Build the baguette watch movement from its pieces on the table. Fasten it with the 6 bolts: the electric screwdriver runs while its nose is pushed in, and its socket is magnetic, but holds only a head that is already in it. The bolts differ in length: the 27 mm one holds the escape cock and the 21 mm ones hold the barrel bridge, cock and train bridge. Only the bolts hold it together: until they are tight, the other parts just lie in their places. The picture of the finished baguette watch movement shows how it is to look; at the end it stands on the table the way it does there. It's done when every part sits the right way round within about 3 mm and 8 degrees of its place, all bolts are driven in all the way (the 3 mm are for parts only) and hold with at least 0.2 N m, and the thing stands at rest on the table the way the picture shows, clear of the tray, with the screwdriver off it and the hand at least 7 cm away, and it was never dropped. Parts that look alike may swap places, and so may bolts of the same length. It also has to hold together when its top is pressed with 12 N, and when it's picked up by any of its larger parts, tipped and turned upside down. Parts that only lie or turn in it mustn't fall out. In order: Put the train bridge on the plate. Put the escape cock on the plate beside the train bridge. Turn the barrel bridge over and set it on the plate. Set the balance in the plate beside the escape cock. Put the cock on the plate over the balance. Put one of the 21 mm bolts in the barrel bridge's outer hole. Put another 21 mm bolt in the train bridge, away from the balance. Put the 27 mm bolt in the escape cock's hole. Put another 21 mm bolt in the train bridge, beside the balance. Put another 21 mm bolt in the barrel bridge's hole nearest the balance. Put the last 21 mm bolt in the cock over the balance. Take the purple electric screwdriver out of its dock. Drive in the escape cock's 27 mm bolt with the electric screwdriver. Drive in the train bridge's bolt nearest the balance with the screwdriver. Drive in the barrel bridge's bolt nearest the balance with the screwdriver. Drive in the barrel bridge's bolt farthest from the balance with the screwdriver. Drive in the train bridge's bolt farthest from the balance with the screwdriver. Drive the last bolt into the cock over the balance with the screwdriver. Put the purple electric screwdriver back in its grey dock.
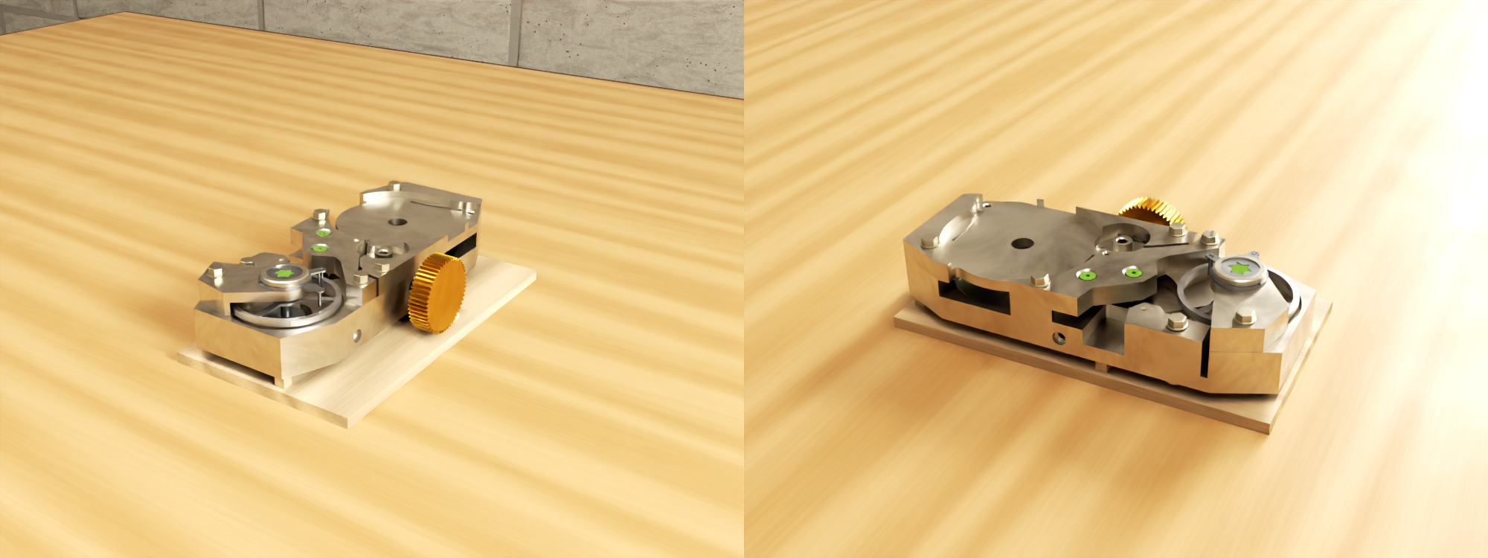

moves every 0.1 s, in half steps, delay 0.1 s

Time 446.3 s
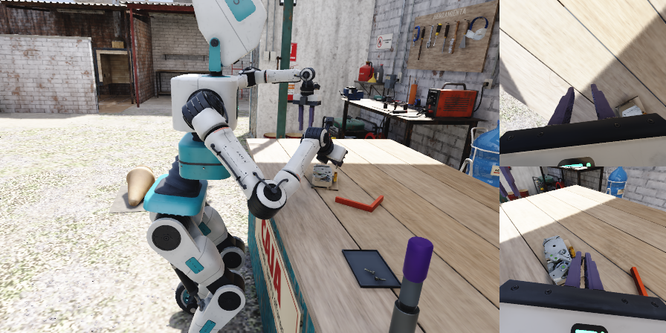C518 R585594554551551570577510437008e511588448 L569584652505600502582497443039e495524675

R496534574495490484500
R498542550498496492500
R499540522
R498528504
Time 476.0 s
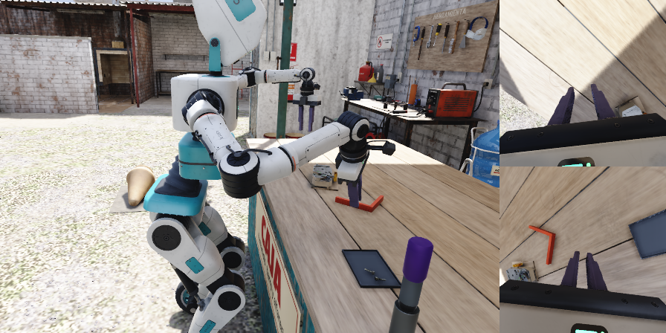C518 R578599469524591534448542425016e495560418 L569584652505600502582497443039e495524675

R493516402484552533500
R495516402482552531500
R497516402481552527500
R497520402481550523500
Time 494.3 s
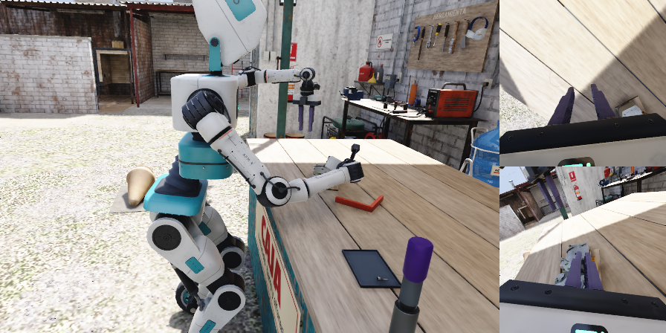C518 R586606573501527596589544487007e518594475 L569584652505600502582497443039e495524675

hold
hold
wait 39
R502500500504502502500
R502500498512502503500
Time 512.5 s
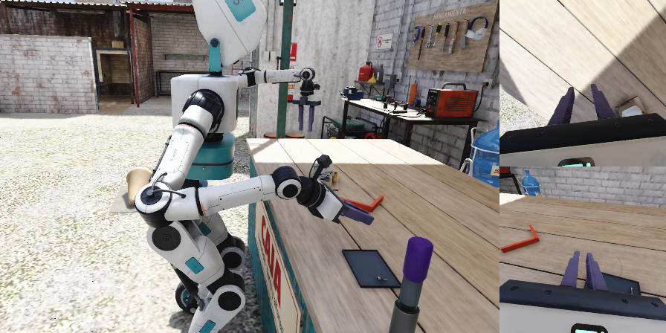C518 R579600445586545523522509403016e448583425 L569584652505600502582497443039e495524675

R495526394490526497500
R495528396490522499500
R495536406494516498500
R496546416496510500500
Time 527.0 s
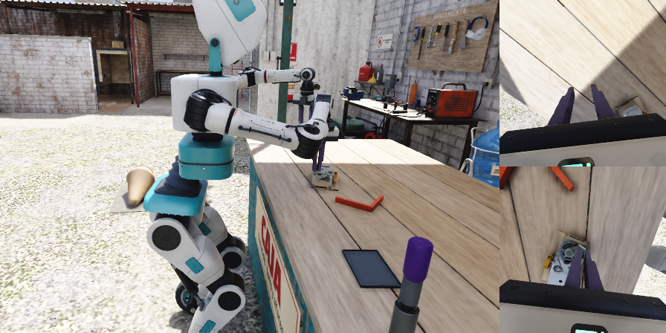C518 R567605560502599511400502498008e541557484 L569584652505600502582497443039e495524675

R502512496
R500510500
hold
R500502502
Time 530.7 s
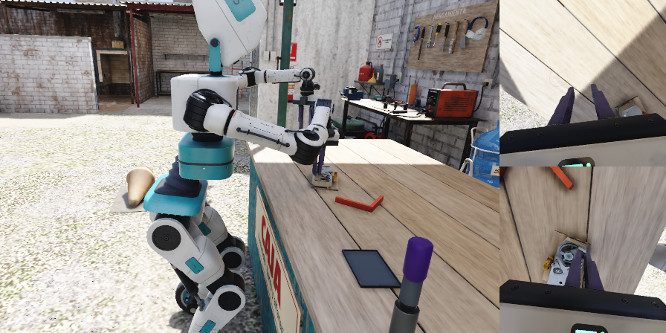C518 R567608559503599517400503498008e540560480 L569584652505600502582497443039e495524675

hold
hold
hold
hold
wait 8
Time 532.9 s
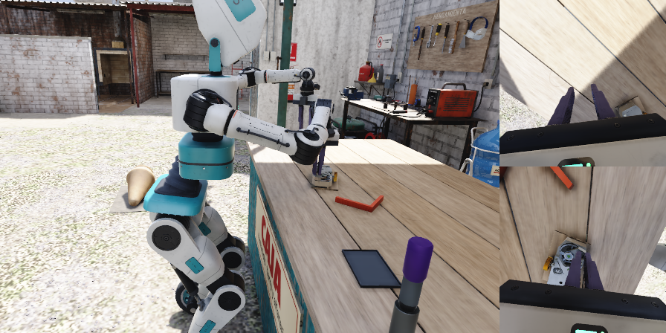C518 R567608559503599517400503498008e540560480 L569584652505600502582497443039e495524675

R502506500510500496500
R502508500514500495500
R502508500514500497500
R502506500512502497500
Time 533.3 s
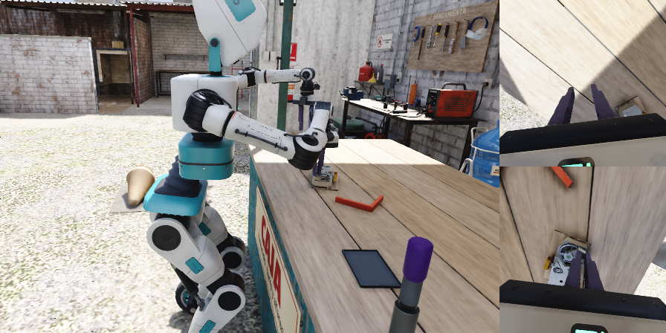C518 R567609559505597524400506498008e538563476 L569584652505600502582497443039e495524675

R502504502506502498515
R502504502502500500508
hold
hold
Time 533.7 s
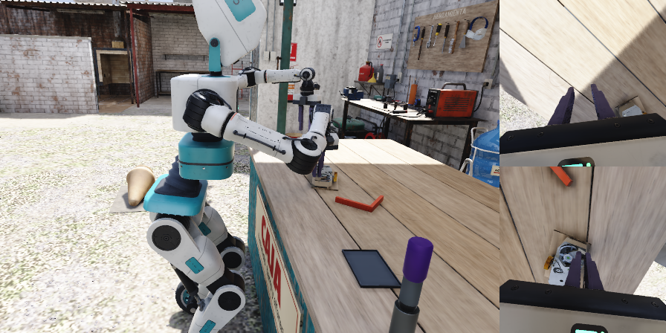C518 R567610559505596528400506498008e537565473 L569584652505600502582497443039e495524675

hold
hold
hold
hold
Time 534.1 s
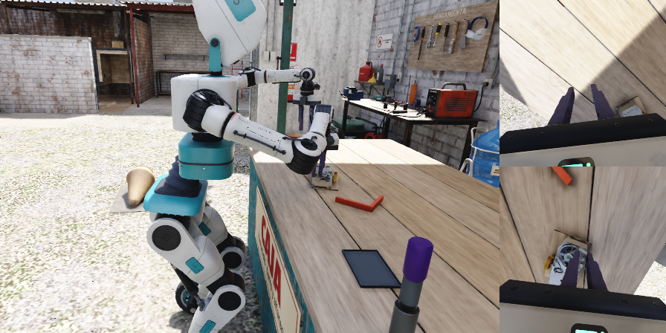C518 R567610559505596528400506499016e537565473 L569584652505600502582497443039e495524675

hold
hold
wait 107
R500496500500500500540
R500480494500500500540
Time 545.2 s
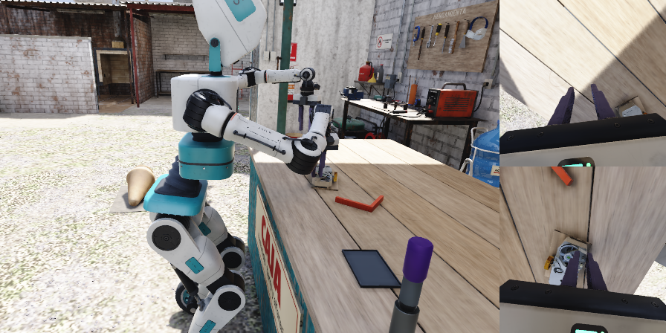C518 R567610559505596528400506499016e537565473 L569584652505600502582497443039e495524675

R499462482500500498540
R498450456500496498540
R499446430500490498523
R500452412496482496500
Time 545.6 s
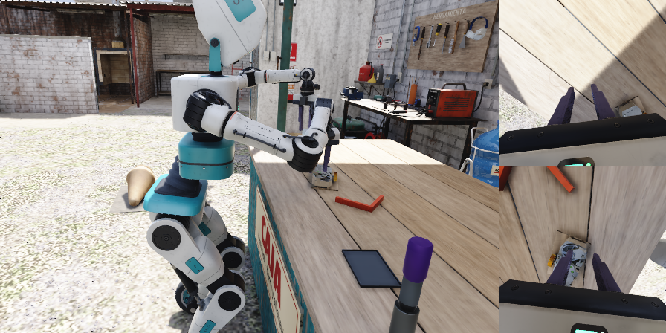C518 R567602554506596528400507498056e537562469 L569584653505600502582497443039e495524675

R499460404494474492500
R499464400491462488500
R499468398489452487500
R501468398487442487500
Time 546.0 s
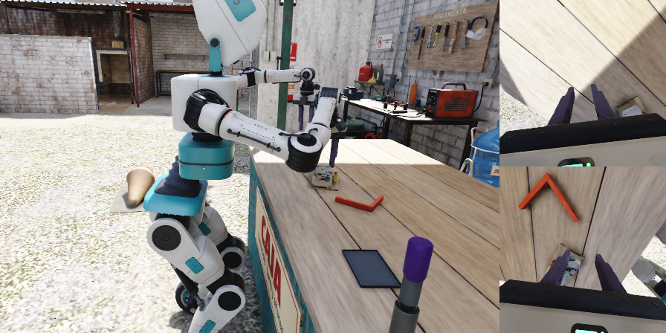C518 R567593534507596526403513478058e533557453 L569584652505600502582497443039e495524675

R503468398485436485500e469460435
R503472396485432485500e463454434
R501476396485430485500
R501476396483428485500
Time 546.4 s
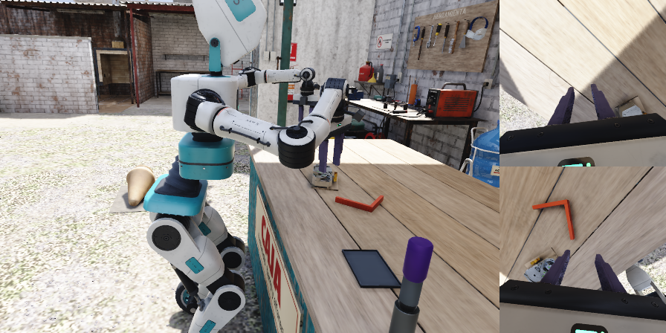C518 R567586511508598520426519435058e526549438 L569584652505600502582497443039e495524675

R501474398483428487500e455466450
R501474398483428489500
R503476398484430491500
R503478396484430491500
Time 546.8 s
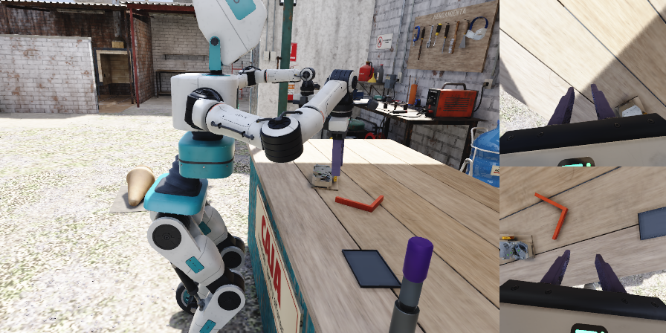C518 R567580488509599513473515405058e516543427 L569584652505600502582497443039e495523676

R503476396484428491500
R501476394482428493500
R501478396482428495500
R503482396482428497500
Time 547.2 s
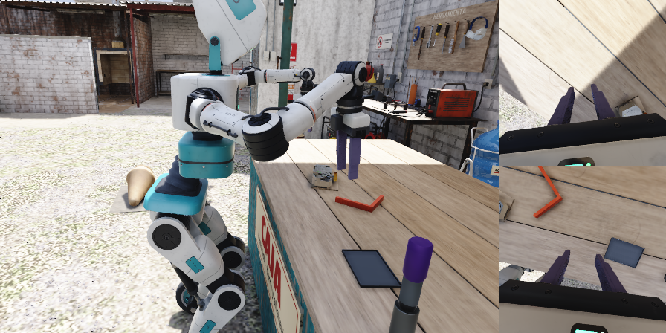C518 R568575465511599506527503404058e506540420 L569584652505600502582497443039e495523676

R503482394482428497500
R501480394482428497500
R499478396480428499500
R501480396480428501500
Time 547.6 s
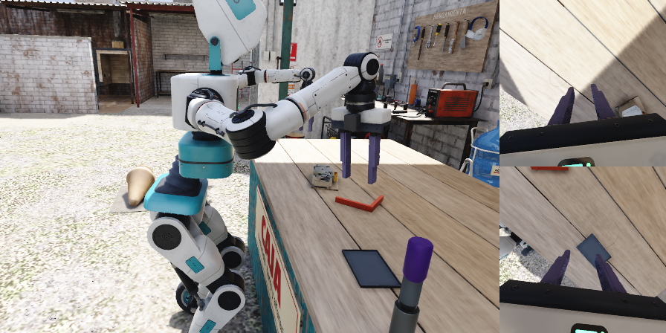C518 R568571442512599499573491432058e499538416 L569584652505600502582497443039e495523676

R503482396480428503500
R503480396480428505500
R503478396480428505500
R503480396480428505500
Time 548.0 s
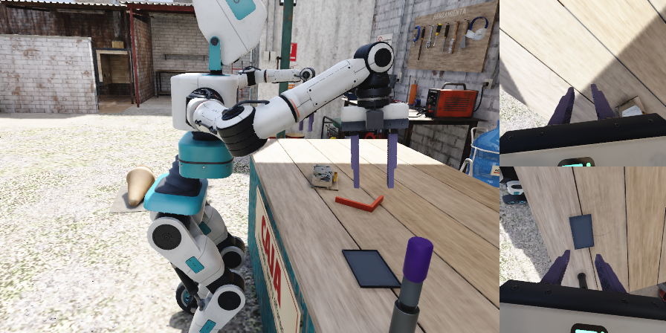C518 R569567419512599492597487481058e495536414 L569584652505600502582497443039e495523676

R505480394480430505500
R505482392480438507500
R505482394482446507500
R505482396484456505500
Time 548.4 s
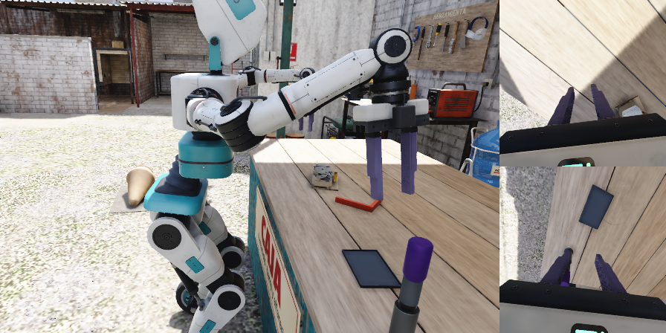C518 R569562395513598486594492533058e495534414 L569584652505600502582497443039e495523676

R505484398488468505500
R503488408490480502500
R504492420492488500500
R503502436494492500500
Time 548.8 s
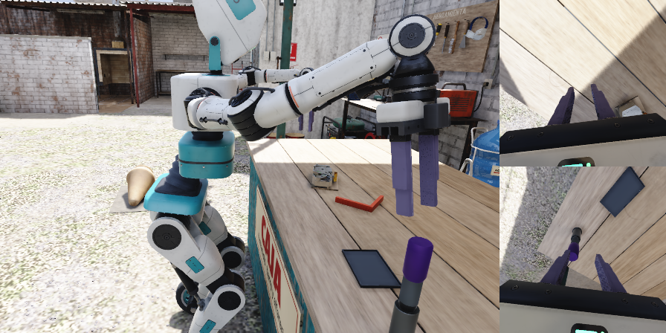C518 R569559374514598483583498556058e501528418 L569584652505600502582497443039e495523676

R504518464
R505524484
R504514494
hold
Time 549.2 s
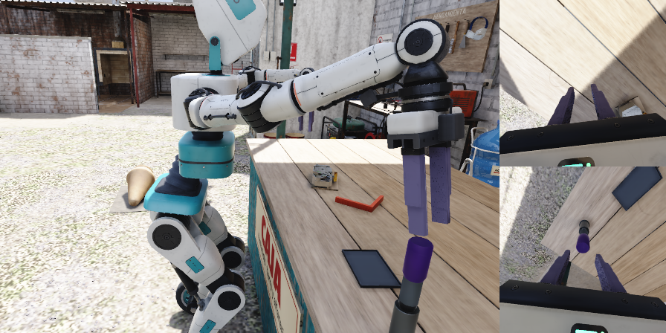C518 R569562365514597481581500559058e505526420 L569584652505600502582497443039e495523676

hold
hold
hold
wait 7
R500504500
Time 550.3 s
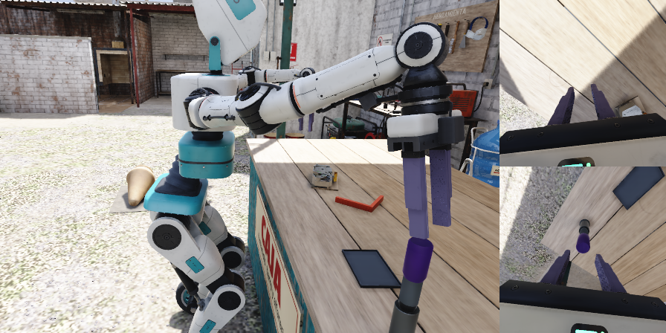C518 R569562364514597481581500559058e505526420 L569584652505600502582497443039e495523676

R500526500
R500548500
R498556500
R498552502
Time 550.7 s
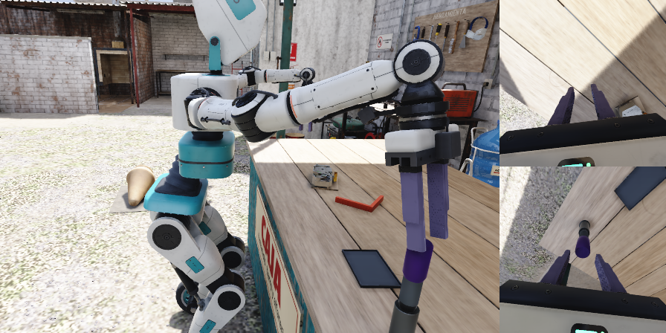C518 R569570365514597480581500559058e503530418 L569584652505600502582497443039e495523676

R498548502
R498546500
R498542500
R498536500
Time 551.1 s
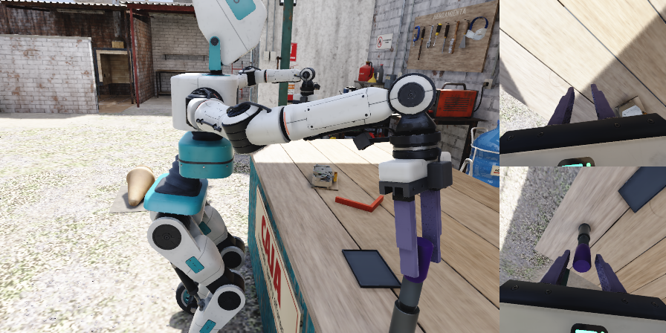C518 R569580365514597480581500559058e498535415 L569584652505600502582497443039e495523676

R500528500
R500522500
R498518500
R498514500
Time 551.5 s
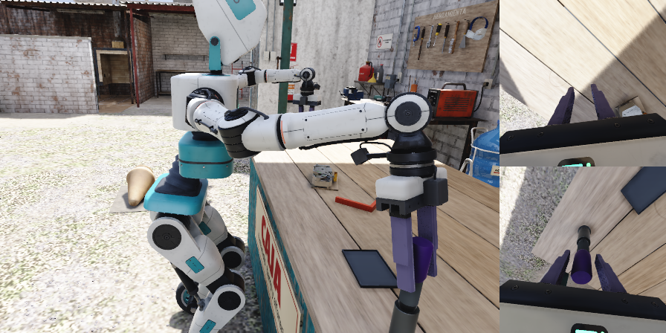C518 R569586365514597481581500559058e496538414 L569584652505600502582497443039e495523676

hold
hold
R500500500500500500460
R500500500500500500460
R500500500500500500460
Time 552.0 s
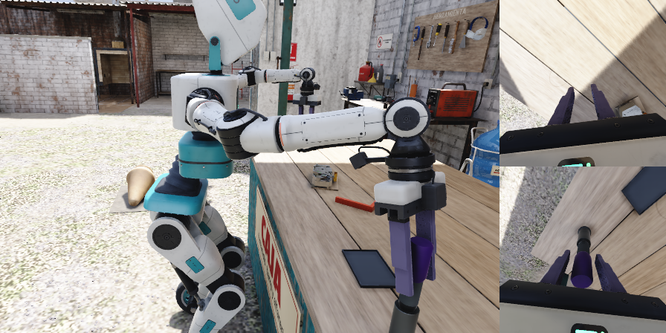C518 R569587365514597481581500559057e495538414 L569584652505600502582497443039e495523676

R500500500500500500460
R500500500500500500490
R500500500500500500490
R500500500500500500490
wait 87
R500490500
R502476500
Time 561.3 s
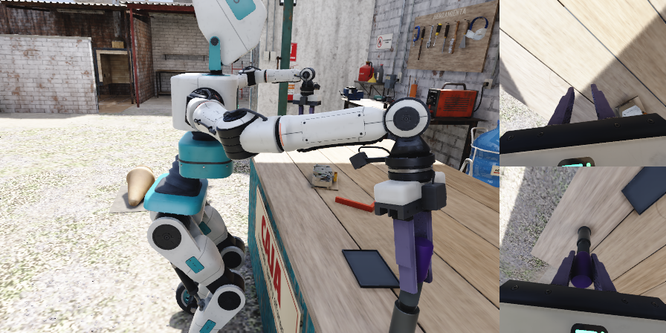C518 R569587365514597481581500559036e495539414 L569584652505600502582497443039e495523676

R502454502
R500432502
R498418500
R498410502
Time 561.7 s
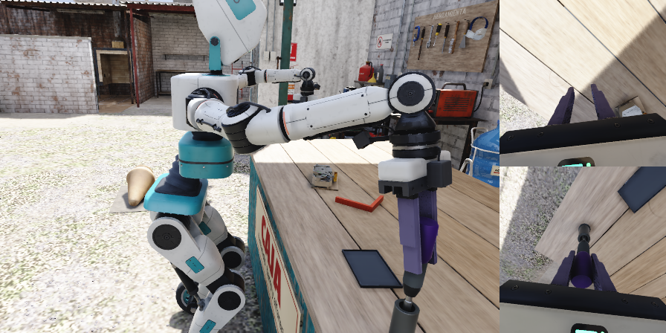C518 R569576365514597481581500559036e498535415 L569584652505600502582497443039e495523676

R488410501
R476416499
R458442498
R440470499
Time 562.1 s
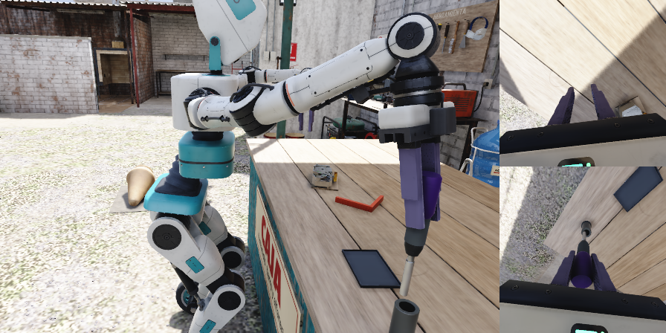C518 R565558365514597481581500559036e502527418 L569584652505600502582497443039e495523676

R442490497
R458496500
R478498503
hold
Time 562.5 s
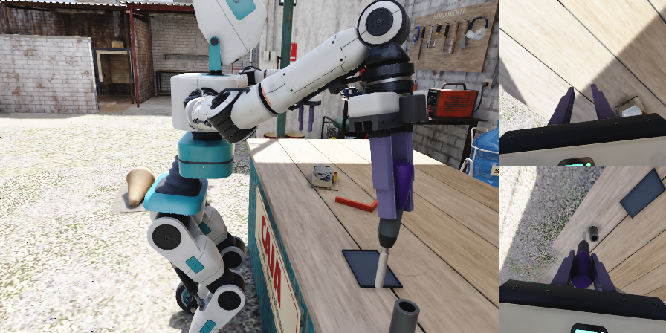C518 R554556364514597480581500559036e491529413 L569584652505600502582497443039e495523676

hold
R500498500
hold
R502498502 L498500502 B500500503
R514498509500498500500 L491500510500496500500 B500500515
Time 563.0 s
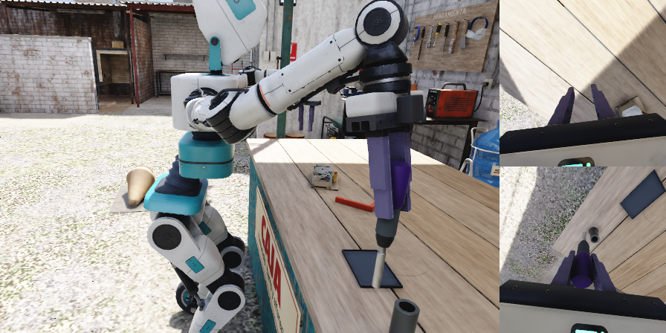C518 R554556364514597481581500559036e491529413 L569584652505600502582497443039e495523676

R541498526500494500500 L475500527500492500500 B500500533
R570496547498488500500 L456502546500488500500 B500500549
R577494556498486500500 L448502549500488500500 B500500558
R557496549498490500500 L456500536500490500500 B500500559
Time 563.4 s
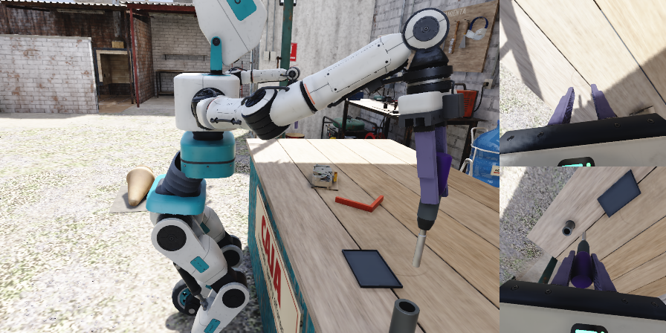C518 R584556385517597484569500572036e508528420 L549584671504600503591497459039e477525681

R525498525 L477500515 B500500553
R494498492 L504500496500502500500 B500500540
R466498462502506500500 L531500480500508502500 B500500522
R443498437502512500500 L554498467500510502500
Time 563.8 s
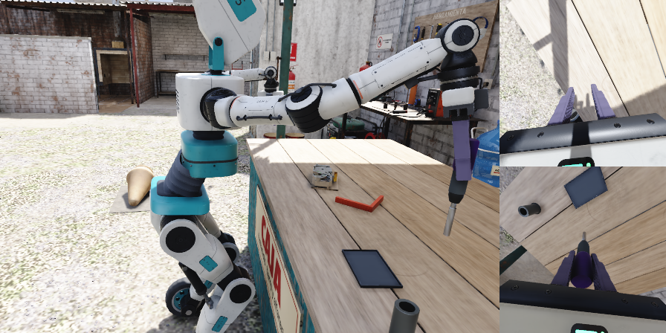C518 R609556409520597486556501583036e531527434 L527584686504600503596497474039e450528684

R436500431502512498500 L560498463500512500500
R449500448500510500500 L545498472500510500500
R473496475 L521500487
L508502498
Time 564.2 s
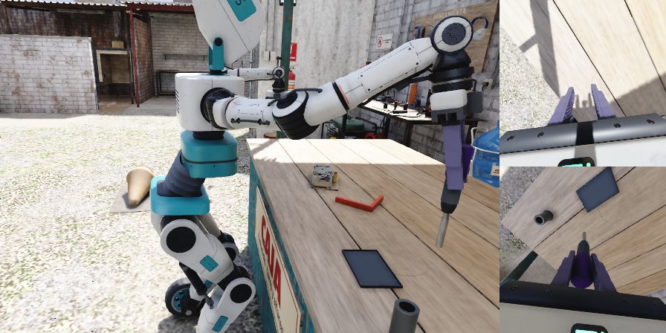C518 R598556397519597485563500578036e524529428 L537584679504600503594498467039e460524683

R496498498500502500500 L502502500
hold
R500498500
hold
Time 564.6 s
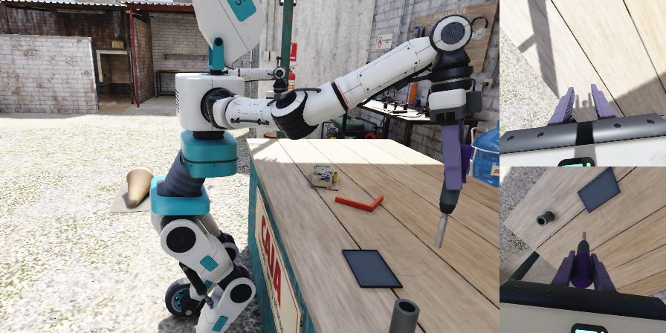C518 R597556397519597485563500577036e523530427 L538584679504600503594497467039e461524682

hold
hold
hold
hold
hold
R498498500 L500500500
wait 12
R500492504 L502500494500500500511
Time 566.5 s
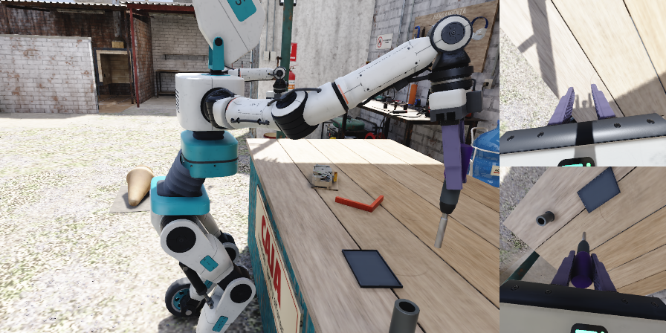C518 R597556397519597485563500577036e523530427 L538584679504600503594497467039e461524682

R499476510 L507500476500502500500
R493464524 L514502455500506496500
R491464551e494492496 L521502437500512492500
R488470573e479486489 L526502425501518490500
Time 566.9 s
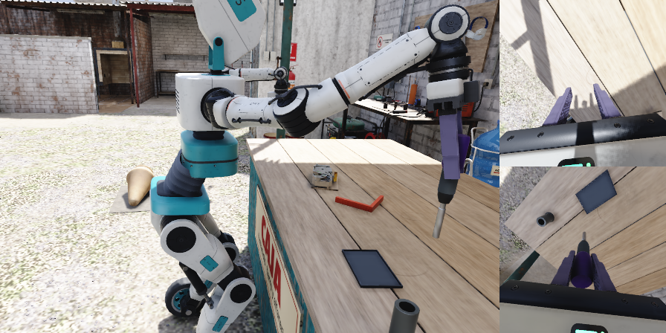C518 R596551401519597485563500577036e524528428 L540584672506600503593496464050e462524682

R484478589500498500500e469478486 L532502414503528484500
R481484599502496500500e471476487 L533504404505538476500
R479486605502496502500e482476493 L531504398507544472500
R479490605502496502500e490478499 L531508396509548472500
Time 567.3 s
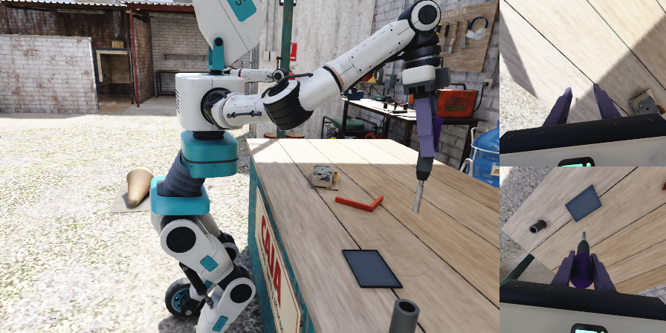C518 R593546421520597484562501579036e519525425 L547585652521598504581485443050e465523681

R481494605504494502500 L531510398513548471500
R483494605504494502500e504480508 L531510398515546471500
R481492607502494502500 L533510400519544471500
R481492609500494500500 L533516402521542471500
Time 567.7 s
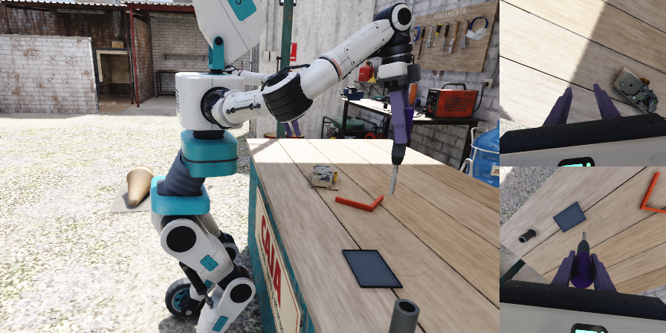C518 R589545443519597485559500581036e518520426 L554587630542591503551479417050e470523680

R481496607500494500500 L535518402523542471500e563500473
R483496607502494500500e521472525 L535518402525540471500
R485496607502494502500 L535516402527538471500
R485498609502494502500e526460535 L533520402529538473500
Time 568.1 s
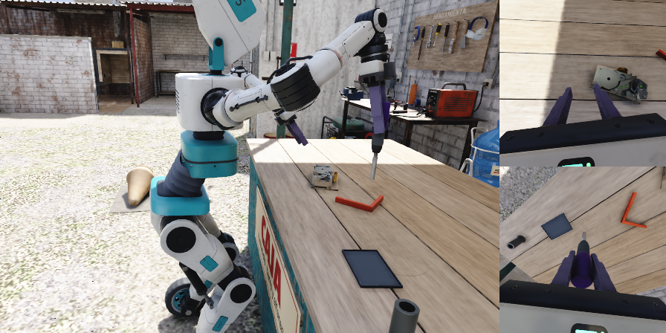C518 R585544466520597486555501583036e522516430 L562591608562579503519489402050e485522673

R484502611502494500500e522456539 L531528400527532475500
R483500609502494500500 L531532402523526477500
R481500607502494500500 L524542421515516485500e570532426
R479506607502494500500e531466553 L517550445508508492500
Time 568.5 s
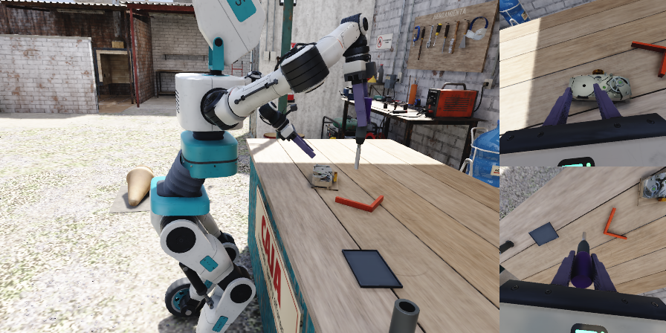C518 R582545490520597487551501586036e528507439 L568597586575566501496507400050e505527658

R479506607502494500500 L509546472
R479504607502494500500 L502534492
R481506607502494500500e527470569 L500518500
R481508607502494500500
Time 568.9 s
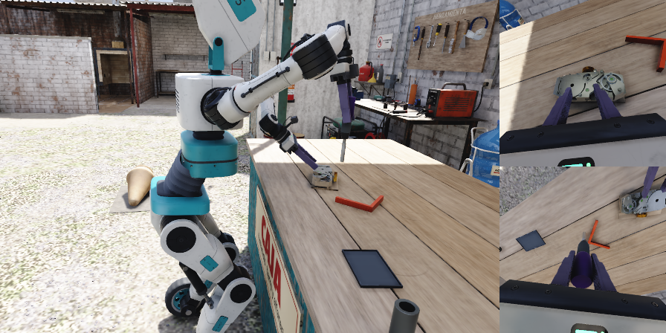C518 R577547513521597488548500588036e535500451 L570606581576564501494509401050e512533649

R481508605500494500500 L500500502
R481508605500494500500
R481512605e518480585
R481516605502496500500
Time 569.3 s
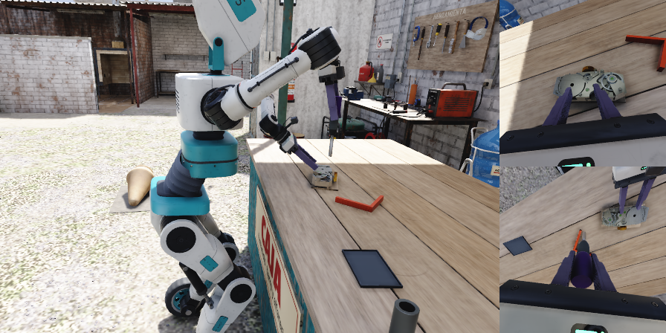C518 R573549537521597489544501590036e541495469 L570606581577564501494509401050e512534650

R483520605502494500500
R485526603
R487538595e506506584
R490552581
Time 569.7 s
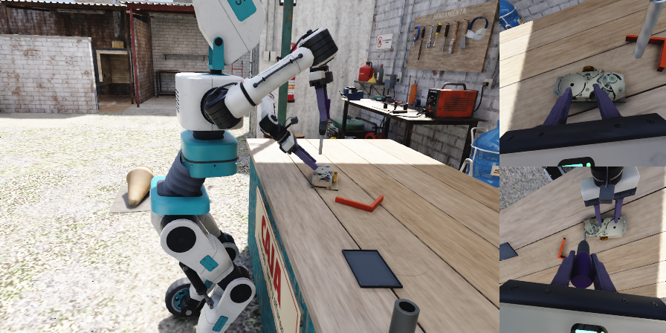C518 R570555559521597490542501591036e544493490 L570606581576564501494509401050e512534649

R494570546
R497580512
R500568496 L500500498
R500546494
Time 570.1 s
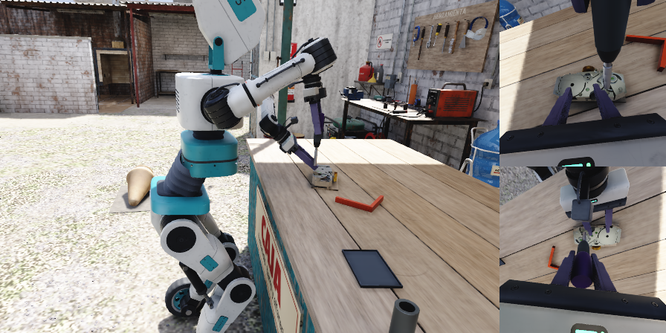C518 R568571568522597490542500591036e547498500 L570606581576564501494509401050e512534650

R500522498
R500506498
R500498500500498500500
hold
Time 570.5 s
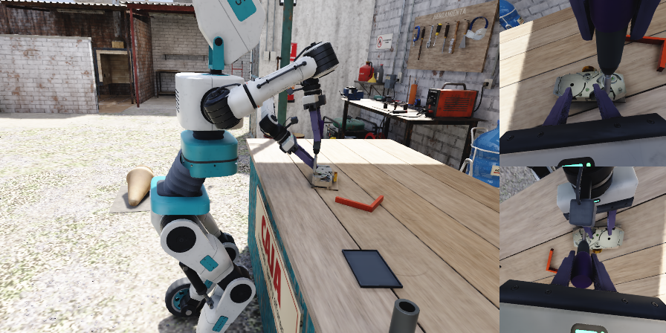C518 R568575567522597490541500591036e548501499 L570606581577564501494509401050e512534649

R500498500
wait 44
L498506500
R500500498 L498516500
R500502498 L498520500
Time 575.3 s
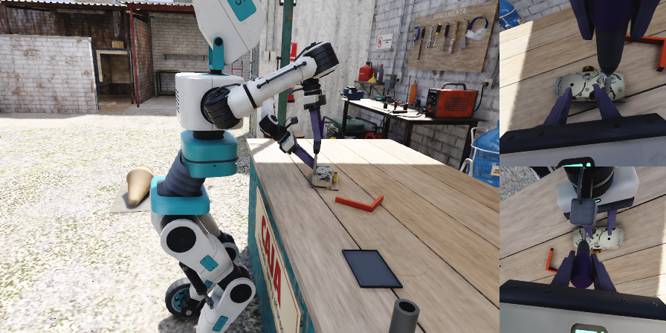C518 R568575567522597490541500591036e549501499 L570607581577564501494509401050e512534649

R502502498 L498516498
R500502500 L498510498
R500502500 L498508500
R500504500 L498506500
